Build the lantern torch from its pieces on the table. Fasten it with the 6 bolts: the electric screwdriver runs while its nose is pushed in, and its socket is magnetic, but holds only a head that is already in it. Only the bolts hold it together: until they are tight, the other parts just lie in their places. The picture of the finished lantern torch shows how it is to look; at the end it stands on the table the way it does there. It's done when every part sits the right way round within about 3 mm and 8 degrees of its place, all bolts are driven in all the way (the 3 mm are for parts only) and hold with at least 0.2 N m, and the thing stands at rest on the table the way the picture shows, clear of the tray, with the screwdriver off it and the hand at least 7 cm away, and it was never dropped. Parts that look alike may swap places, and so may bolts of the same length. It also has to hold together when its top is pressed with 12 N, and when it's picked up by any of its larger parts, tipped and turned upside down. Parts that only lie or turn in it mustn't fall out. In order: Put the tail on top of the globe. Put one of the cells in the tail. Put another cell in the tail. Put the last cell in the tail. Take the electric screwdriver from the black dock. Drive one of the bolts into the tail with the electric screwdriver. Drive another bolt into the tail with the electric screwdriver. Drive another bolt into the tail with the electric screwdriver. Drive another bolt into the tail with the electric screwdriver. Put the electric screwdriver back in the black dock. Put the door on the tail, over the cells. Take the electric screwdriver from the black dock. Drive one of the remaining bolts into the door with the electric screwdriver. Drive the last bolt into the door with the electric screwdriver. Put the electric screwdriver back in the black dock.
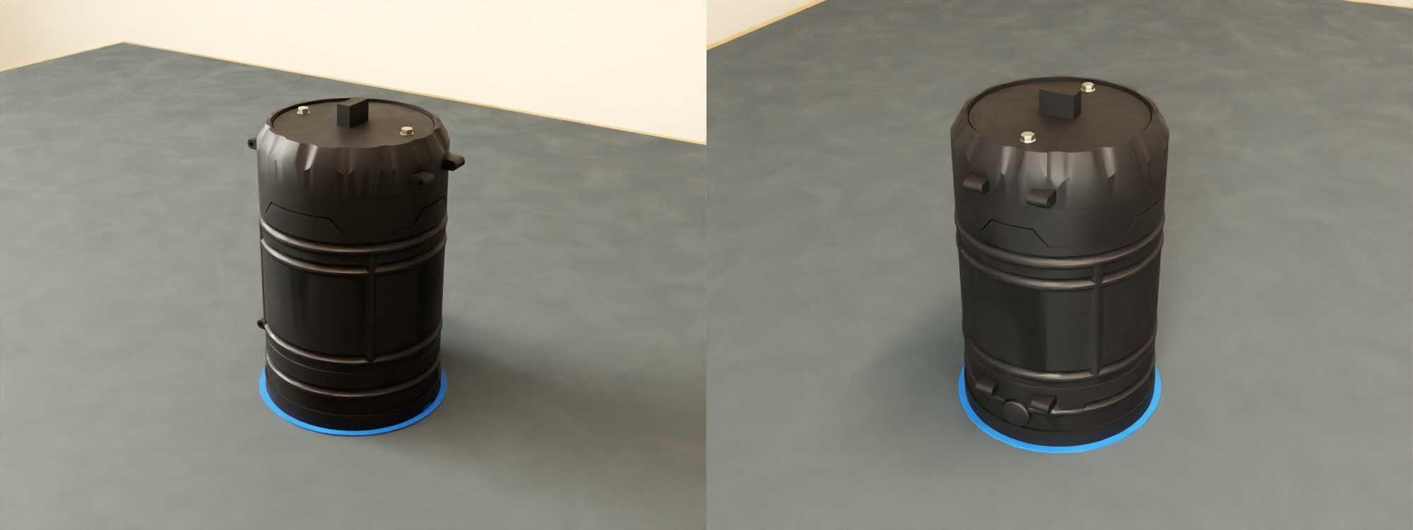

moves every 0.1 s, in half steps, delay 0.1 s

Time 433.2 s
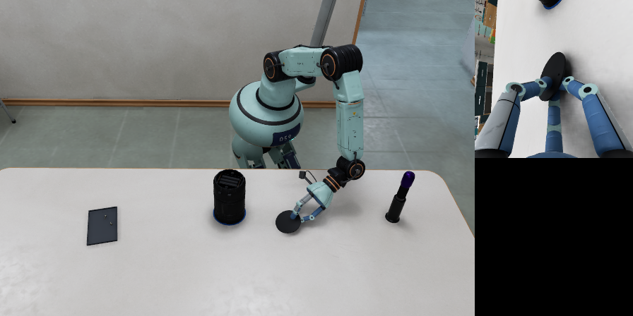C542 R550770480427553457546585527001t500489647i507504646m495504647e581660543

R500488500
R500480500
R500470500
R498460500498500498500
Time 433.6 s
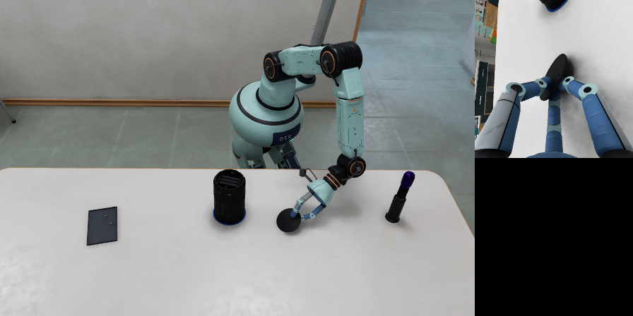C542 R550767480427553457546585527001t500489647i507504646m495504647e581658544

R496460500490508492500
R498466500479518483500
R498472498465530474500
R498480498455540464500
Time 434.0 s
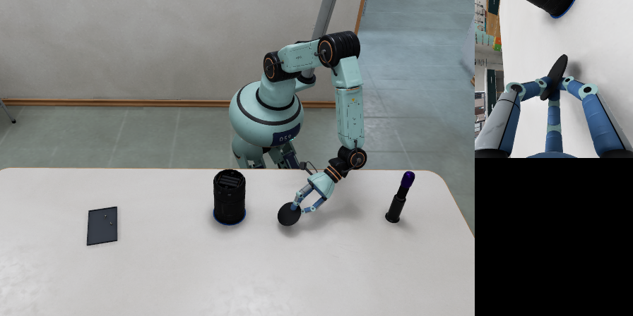C542 R550759480428554457555582512001t500489647i507504646m495504647e579651548

R496486498448546458500
R494486498444550458500
R494486498446550458500
R496484496448550458500
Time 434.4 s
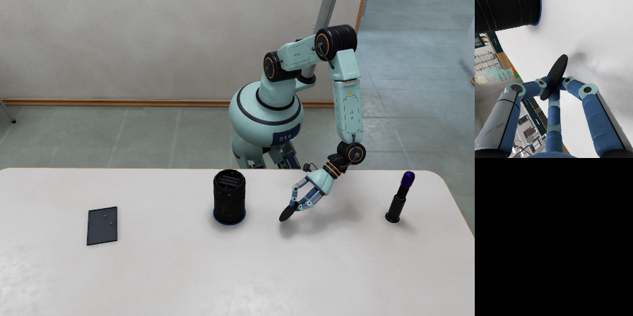C542 R549756479431560459572556460001t500489647i507504646m495503647e576647550

R494482496448554458500
R492484496450556458500
R494484496450556458500
R494486496450556460500
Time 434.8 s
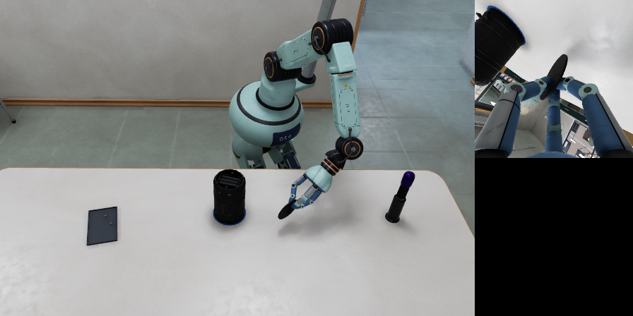C542 R548753478435566462558510419001t500489647i507504646m495503647e573643552

R494488496450558460500
R492492498452560460500
R494494496454560460500
R494496496454562462500
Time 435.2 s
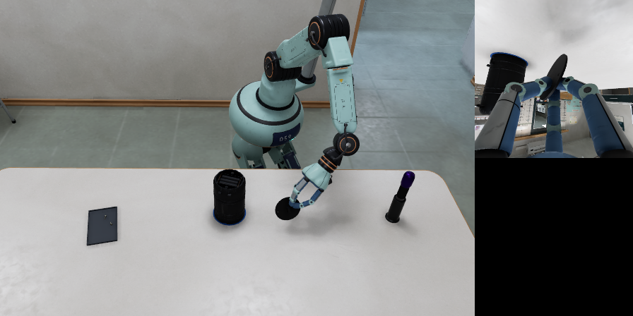C542 R547750478439571464514465407001t500489647i507504646m495503647e570640554

R494502496456562462500
R494508498455562464500
R494514498457562466500
R494522498463558468500
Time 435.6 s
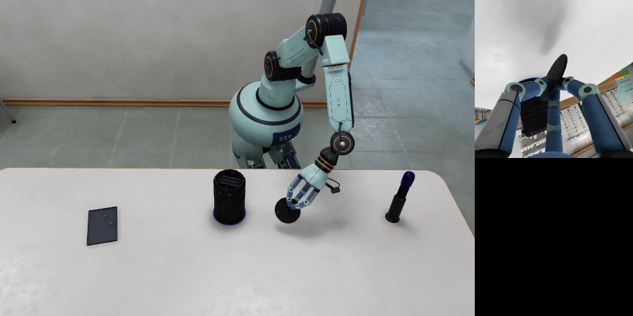C542 R546751477444576467460440430001t500489647i507504646m495503647e568639554

R496528498471546473500
R500532500481528483500
R502532502490516492500
R504528502
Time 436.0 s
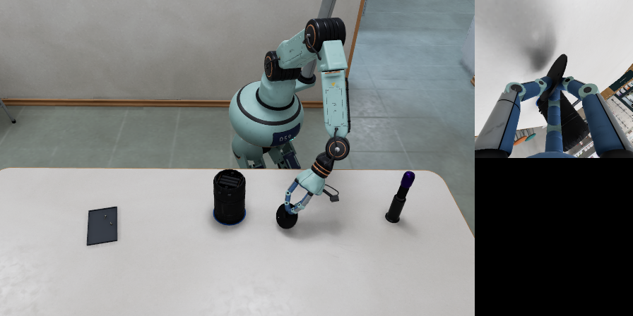C542 R545757477447579469434438457001t500489647i507504646m495503647e567641551

R508524502
R512520507
R514518507
R510516506
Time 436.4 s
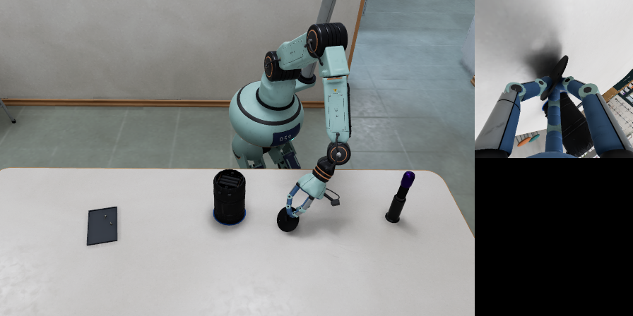C542 R547762478447579469432439460001t500489647i507504646m495503647e569644549

R508514504
R504510502
R502506502
R500504500
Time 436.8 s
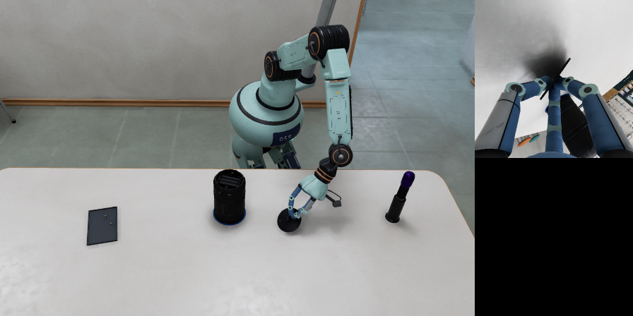C542 R549765479447579469432438460002t500488647i507504646m495504647e570646548

hold
hold
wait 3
R500502500m507495496
R500504500t500506497i496497498m504497497
